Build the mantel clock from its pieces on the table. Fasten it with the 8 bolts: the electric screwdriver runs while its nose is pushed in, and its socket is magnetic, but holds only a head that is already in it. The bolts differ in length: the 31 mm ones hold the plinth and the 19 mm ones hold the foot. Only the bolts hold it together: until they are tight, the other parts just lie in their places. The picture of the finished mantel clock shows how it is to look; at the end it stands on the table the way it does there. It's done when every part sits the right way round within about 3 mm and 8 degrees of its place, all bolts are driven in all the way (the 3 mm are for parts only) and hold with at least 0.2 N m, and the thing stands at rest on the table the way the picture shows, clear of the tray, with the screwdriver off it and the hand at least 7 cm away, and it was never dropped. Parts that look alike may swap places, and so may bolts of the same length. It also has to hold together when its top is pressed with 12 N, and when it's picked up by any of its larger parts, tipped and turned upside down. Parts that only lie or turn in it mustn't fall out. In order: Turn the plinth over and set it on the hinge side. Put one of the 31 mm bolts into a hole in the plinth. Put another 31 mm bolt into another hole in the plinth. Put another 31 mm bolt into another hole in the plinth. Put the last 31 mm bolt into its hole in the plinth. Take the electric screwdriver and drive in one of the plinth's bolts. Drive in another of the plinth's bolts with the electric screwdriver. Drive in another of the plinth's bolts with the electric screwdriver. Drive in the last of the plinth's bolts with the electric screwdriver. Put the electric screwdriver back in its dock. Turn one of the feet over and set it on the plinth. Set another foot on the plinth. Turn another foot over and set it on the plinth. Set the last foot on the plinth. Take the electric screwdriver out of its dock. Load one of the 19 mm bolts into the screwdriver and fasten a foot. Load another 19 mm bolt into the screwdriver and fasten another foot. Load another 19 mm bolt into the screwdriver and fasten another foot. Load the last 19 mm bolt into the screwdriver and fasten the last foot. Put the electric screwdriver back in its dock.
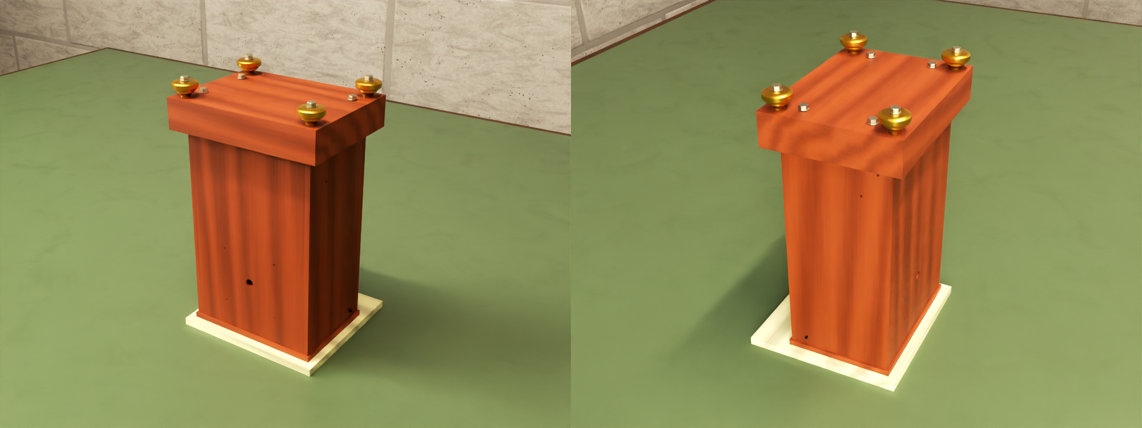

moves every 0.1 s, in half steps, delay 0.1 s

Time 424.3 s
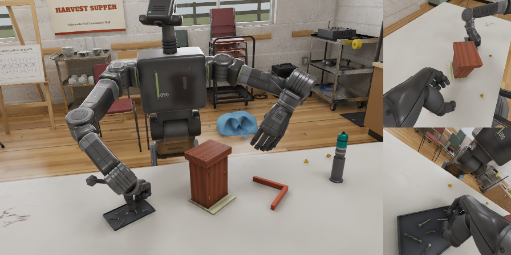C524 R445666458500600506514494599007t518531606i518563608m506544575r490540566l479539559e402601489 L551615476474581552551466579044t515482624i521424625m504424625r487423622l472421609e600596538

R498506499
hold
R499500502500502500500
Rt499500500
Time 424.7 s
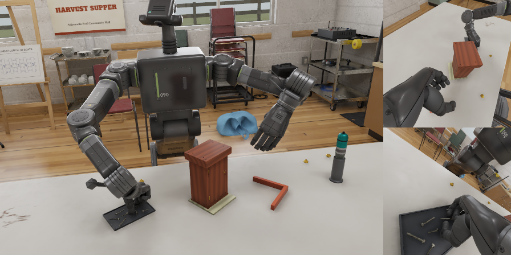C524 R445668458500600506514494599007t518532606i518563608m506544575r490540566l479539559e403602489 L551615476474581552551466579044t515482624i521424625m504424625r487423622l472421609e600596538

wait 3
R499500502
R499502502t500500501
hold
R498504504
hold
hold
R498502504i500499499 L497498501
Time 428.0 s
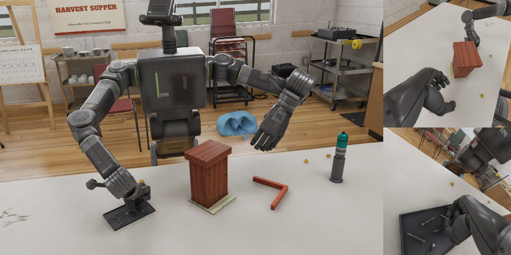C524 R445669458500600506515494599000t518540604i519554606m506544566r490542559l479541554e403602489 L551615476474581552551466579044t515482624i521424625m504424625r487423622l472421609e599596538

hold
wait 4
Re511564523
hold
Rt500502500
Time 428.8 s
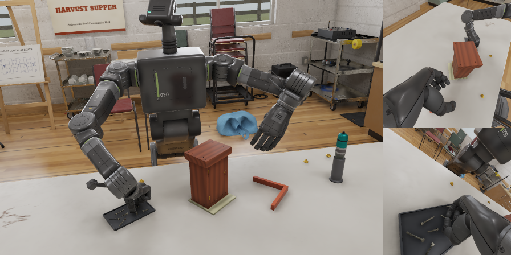C524 R445669458501600506514494599000t518540604i519554607m506544567r490542559l479541554e404609491 L551615476474581552551466579044t515482624i521424625m504424625r487423622l472421609e599596538

hold
hold
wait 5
R498502504
R498500504
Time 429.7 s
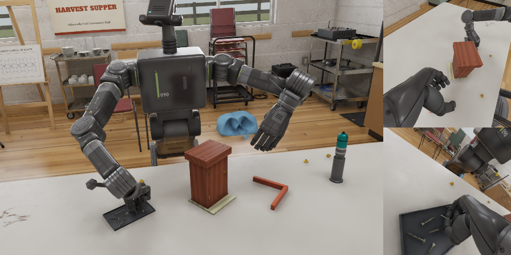C524 R445668458500600506515494599000t518541605i519554607m506544567r490542559l479541554e404610492 L551615476474581552551466579044t515482624i521424625m504424625r487423622l472421609e599596538

R498496504e497492496
R498488504
R499480502i500497499e494484495
R499480502501498498500t500502499
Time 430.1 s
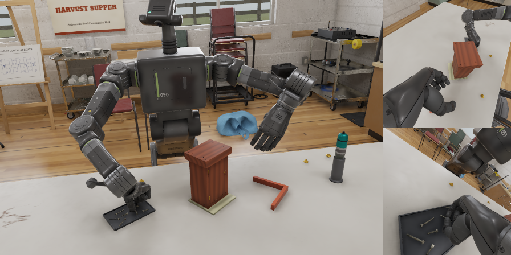C524 R445667458500600506515494599000t518541605i519554607m506544567r490542559l479541554e403609491 L551615476474581552551466579044t515482624i521424625m504424625r487423622l472421609e599596538

R499488502t501503498i501496498m500500499e496486495
R497494501t501504498i501495498r500500499l500500499
R497496501t501505497i501495497m500501498r500501498
Rm500501498l500501498
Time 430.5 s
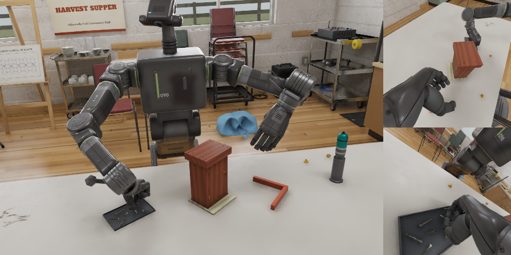C524 R445665458501600506514494599000t518540606i519553607m506544566r490542559l479541553e402606490 L551615476474581552551466579044t515482624i521424625m504424625r487423622l472421609e600597538

Rt500506497i501495497m500501498r500501498
Rm500500498
Rl500500499
hold
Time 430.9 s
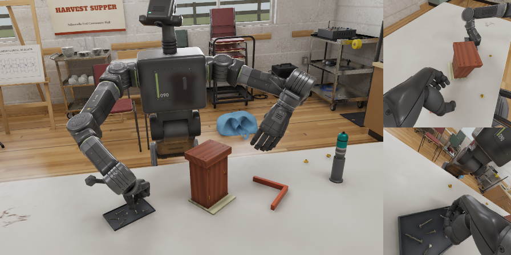C524 R445665458501600506514494599000t518541606i519553607m506545563r490543557l479542552e402606490 L551615476474581552551466579044t515482624i521424625m504424625r487423622l472421609e600596538

Rr500501499
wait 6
R499494502
R499488502498500499500e496488498
R500474504497502496500
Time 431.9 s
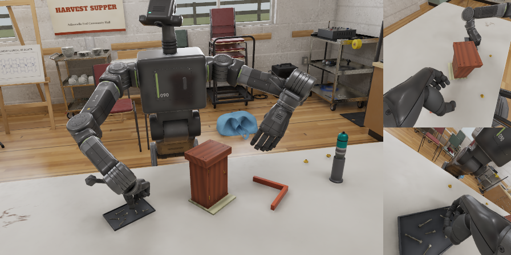C524 R445664458501600506514494599000t518541606i519553607m506545563r490543556l478542551e402605490 L551615476474581552551466579044t515482624i521424625m504424625r487423622l472421609e600596538

R505456507496504494500e474468498
R518438518494506486500e457460500
R532424530491508478500
R542424537489510474500
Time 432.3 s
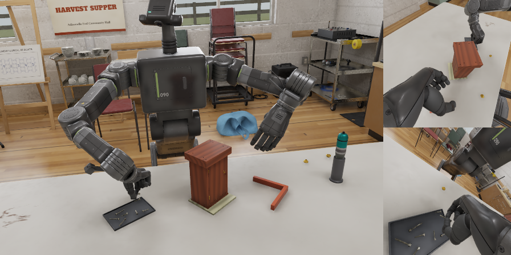C524 R448654460508600502517497599000t518541606i519553607m506545563r490543556l478542551e396600490 L551615476474581552551466579044t515482624i521424625m504424625r487423622l472421609e600596538

R549426536487512469500
R550434534487512469500t501506497e458492517
R549442532487512469500
R550446530486512466500e470512519
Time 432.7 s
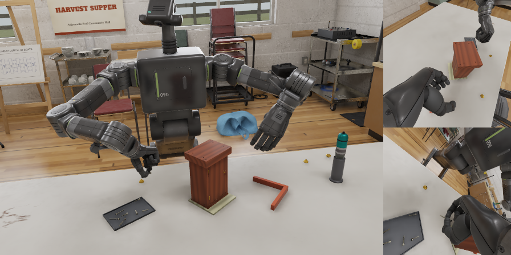C524 R461638468532594489526503597000t518541606i519553607m506545563r490543556l478542551e384597495 L551615476474581552551466579044t515482624i521424625m504424625r487423622l472421609e599596538

R549450527486510466500
R549452523485510468500
R550456521487512469500
R553458520487512469500
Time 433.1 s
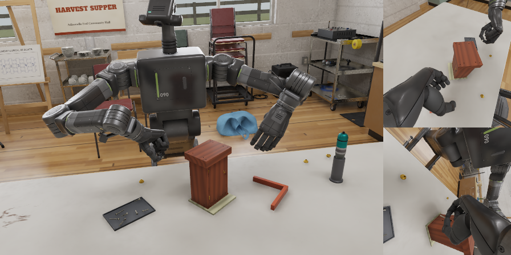C524 R471629472549584477533506594000t518541606i519553608m506545563r490543556l478542551e380599497 L551615476474581552551466579044t515482624i521424625m504424625r487423622l472421609e599596538

R553456518485512468500
R553456516485510468500
R554460514487510469500
R557460511487512469500e506516501
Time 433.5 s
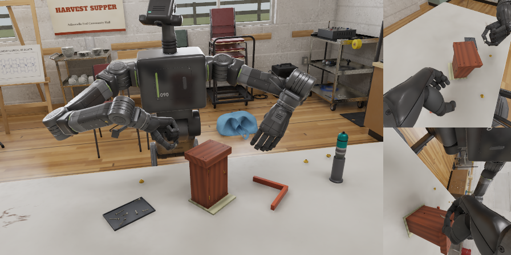C524 R485618475566566463544507590000t518541606i519553608m506545563r490543556l478542551e379604500 L551615476474581552551466579044t515482624i521424625m504424625r487423622l472421609e599596538

R563460510485512468500
R566460507485512468500
R569462506485510468500
R576464501485510468500
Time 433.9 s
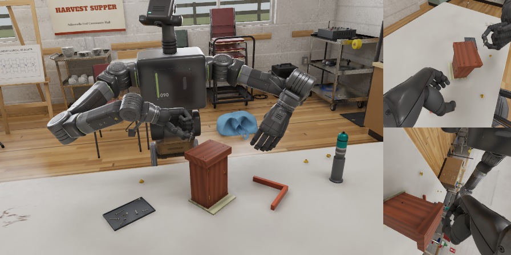C524 R498610475574548452552505585000t518541606i519553607m506545563r490543556l478542551e382607499 L551615476474581552551466579044t515482624i521424625m504424625r487423622l472421609e599596538

R583468495485512468500e552524486
R584478489486512470500
R580490485488510476500
R559510485491506482500
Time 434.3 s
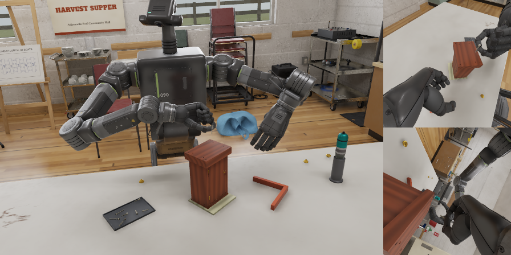C524 R519604473578524441560501580000t518541606i519553607m506545563r490544556l478542551e396614496 L551615476474581552551466579044t515482624i521424625m504424625r487423622l472421609e599596538

R534526490495504488500
R513528496496502494500
R503516499
R497506501
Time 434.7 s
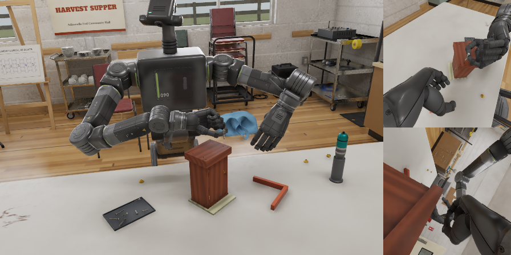C524 R524608471578518440561499579000t518541606i519553607m506545563r490544556l478542551e400618497 L551615476474581552551466579044t515482624i521424625m504424625r487423622l472421609e599596538

hold
hold
hold
hold
R496498503
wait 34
R497500501
R497502501
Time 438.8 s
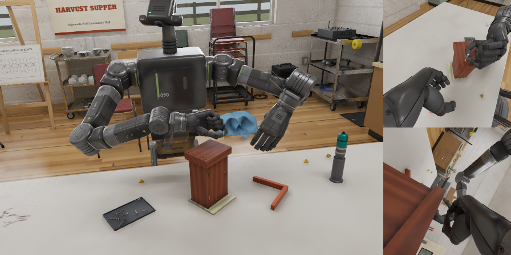C524 R524609471578518440561500579000t518541606i519553607m506545563r490544556l478542551e400619497 L551615476474581552551466579044t515482624i521424625m504424625r487423622l472421609e599596538

R496506503
R494510504
R494514504
R495516504
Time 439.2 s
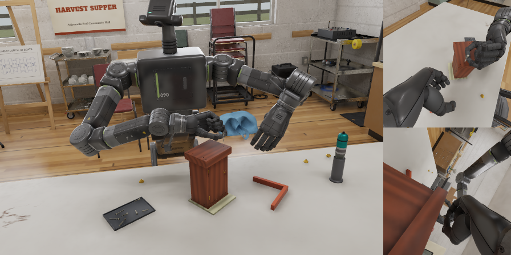C524 R523611471578518440561499579000t518541606i519553607m506545563r490544556l478542551e399620498 L551615476474581552551466579044t515482624i521424625m504424625r487423622l472421609e599596538

R496512503
hold
R497500501
hold
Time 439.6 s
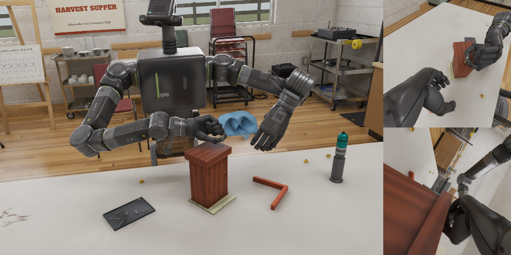C524 R523613471578518440561500579000t518541606i519553607m506545563r490544556l478542551e399621499 L551615476474581552551466579044t515482624i521424625m504424625r487423622l472421609e599596538

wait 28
R499500502
hold
R497500501
R497500501
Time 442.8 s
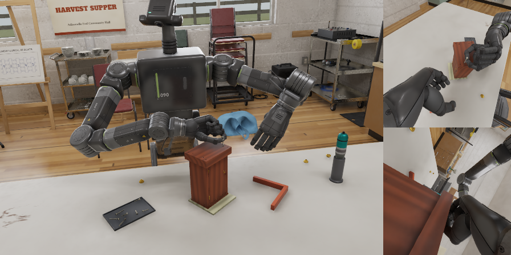C524 R523614471578518440561499579000t518541606i519553607m506545563r490544556l478542551e399621499 L551615476474581552551466579044t515482624i521424625m504424625r487423622l472421609e599596538

hold
R499500502
hold
R496500503
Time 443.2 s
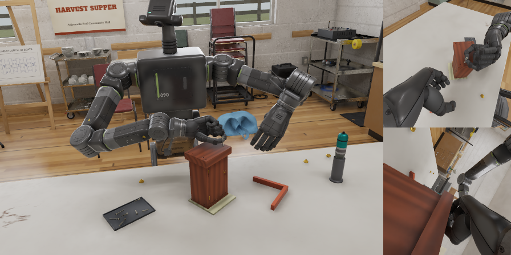C524 R523614471578518440561499579000t518541606i519553607m506545563r490544556l478542551e399622499 L551615476474581552551466579044t515482624i521424625m504424625r487423622l472421609e599596538

R496500503
R497504501
R499506502
R499508502
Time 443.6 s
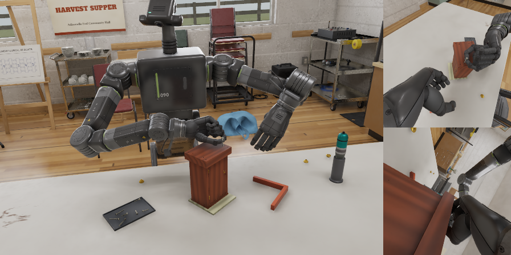C524 R523615471578518440561500579000t518541606i519553607m506545563r490544556l478542551e399622500 L551615476474581552551466579044t515482624i521424625m504424625r487423622l472421609e599596538

R497510501
R497508501
hold
hold
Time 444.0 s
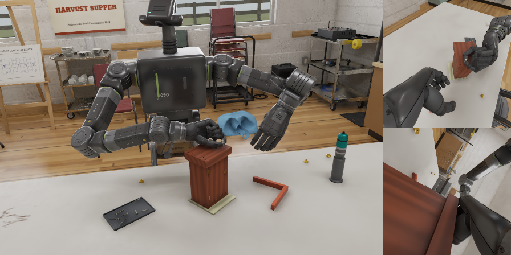C524 R523617471578518440561500579000t518541606i519553608m506545563r490544556l478542551e399623501 L551615476474581552551466579044t515482624i521424625m504424625r487423622l472421609e599596538

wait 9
Rt501506496
hold
hold
Ri501495498
hold
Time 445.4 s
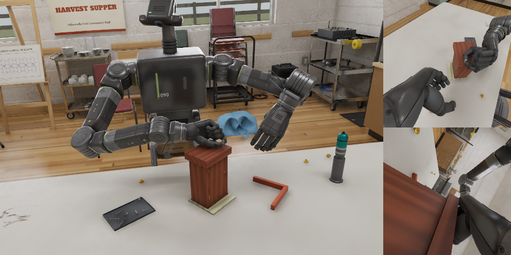C524 R523617471578518440561499579000t518541606i519553607m506545563r490544556l478542551e399623501 L551615476474581552551466579044t515482624i521424625m504424625r487423622l472421609e599596538

hold
hold
hold
hold
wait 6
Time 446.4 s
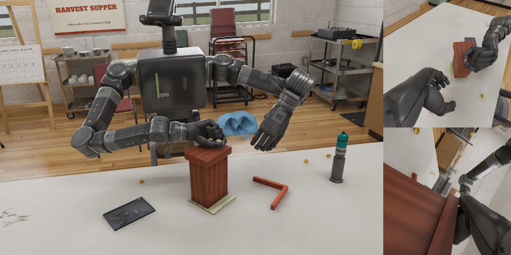C524 R523617471578518440561499579000t518541606i520553608m506545563r490544556l478542551e399623501 L551615476474581552551466579044t515482624i521424625m504424625r487423622l472421609e599596538

Rt501505497i500496498
Rt500502499i500499499
Rt500499500i500501500
hold
Rt500497500i500502500
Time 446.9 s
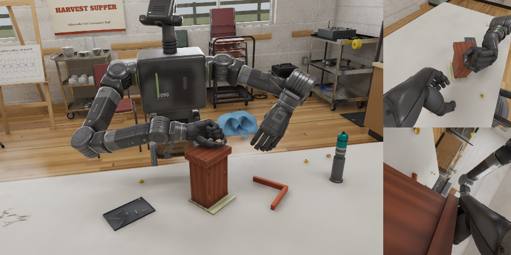C524 R523617471578518440561499579000t518541606i519554608m506545563r490544556l478542551e399623501 L551615476474581552551466579044t515482624i521424625m504424625r487423622l472421609e599596538

Rt500497500i500503500
Rt500496500i500505500
hold
Ri500502500
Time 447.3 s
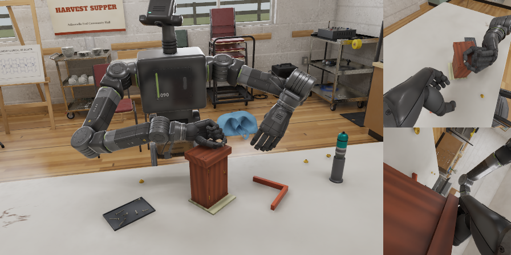C524 R523617471578518440561499579000t518537606i519557608m506545563r490544556l478542551e399623501 L551615476474581552551466579044t515482624i521424625m504424625r487423622l472421609e599596538

hold
hold
hold
hold
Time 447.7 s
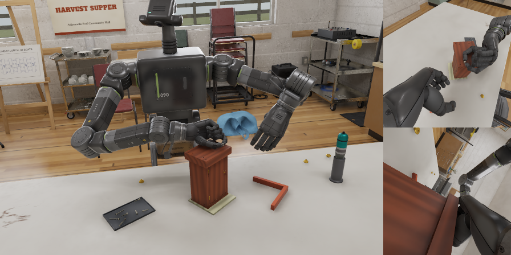C524 R523617471578518440561499579001t518536606i519559608m506545563r490544556l478542551e399623501 L551615476474581552551466579044t515482624i521424625m504424625r487423622l472421609e599596538

hold
hold
hold
hold
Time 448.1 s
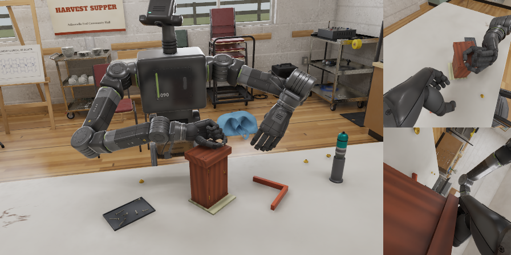C524 R523617471578518440561499579001t518536606i519559608m506545563r490544556l478542551e399623501 L551615476474581552551466579044t515482624i521424625m504424625r487423622l472421609e599596538

hold
hold
hold
hold
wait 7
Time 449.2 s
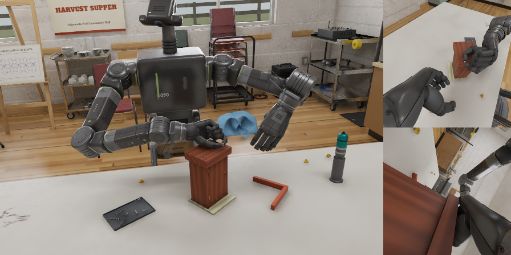C524 R523617471578518440561499579001t518536606i519559608m506545563r490544556l478542551e399623501 L551615476474581552551466579044t515482624i521424625m504424625r487423622l472421609e599596538

Rt500499500i500501500m500499504r500498503l500499503
Ri499501500m500500506r500497506l500498505
Rm500500506r500497507l501497506
Rm500500506r500499506l500499504
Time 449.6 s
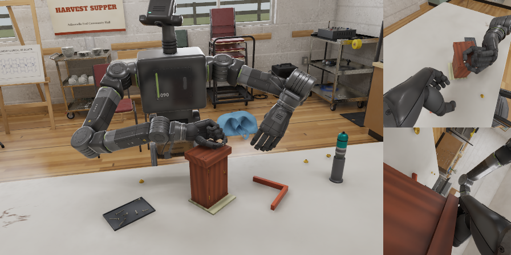C524 R523617471578518440561499579001t518535606i519560608m506544566r490542559l478541554e399623501 L551615476474581552551466579044t515482624i521424625m504424625r487423622l472421609e599596538

Rm500499505r500500504l500500503
Rl500500502
Rm500500502r500500502l500500502
hold
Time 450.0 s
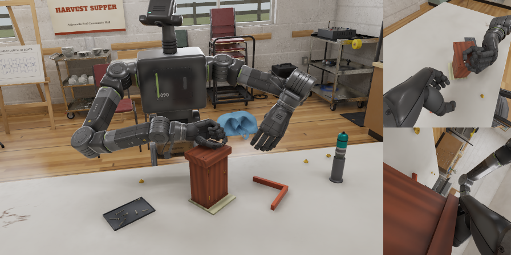C524 R523617471578518440561499579002t518535606i519560608m506543573r490540566l479539559e399623501 L551615476474581552551466579044t515482624i521424625m504424625r487423622l472421609e599596538

Rm500500501
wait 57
R496494503
R495490504
R489480508
R480466512502502501500
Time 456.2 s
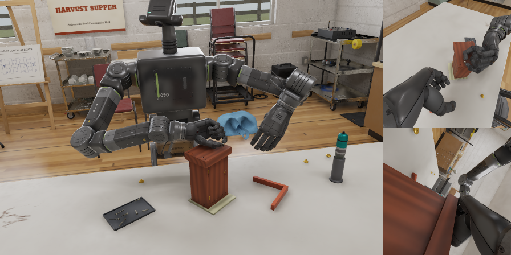C524 R523617471578518440561499579002t518535606i519560608m507543574r490540566l479539559e398623500 L551615476474581552551466579044t515482624i521424625m504424625r487423622l472421609e599596538

R463460515507504504500
R438466516513506509500
R418482514519510512500
R404498507524514515500
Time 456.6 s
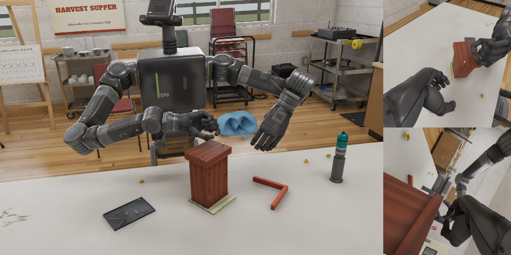C524 R515610474575523439564497577002t518535606i519560608m507543574r490540566l479539559e392618500 L551615476473581552551466579044t515482624i521424625m504424625r487423622l472421609e599596538

R400512498529514517500t500499500
R403522488535516520500
R408530482536518523500t499498500i499501500e436462528
R409534476537518524500
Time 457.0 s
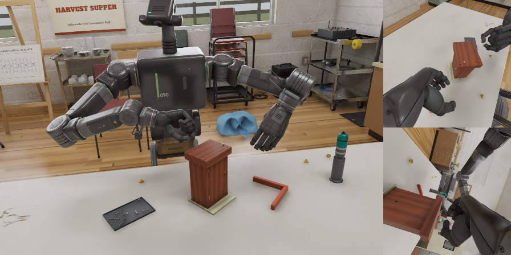C524 R494613474564545438572491568002t518534606i519560608m507543574r490540566l479539559e375612506 L551615476473581552551466579044t515482624i521424625m504424625r487423622l472421609e599596538

R411536472539520525500t500498501i500502500
R414538467539520525500
R416540462539520525500t500498500i500502500
R418544458541520525500t500499500
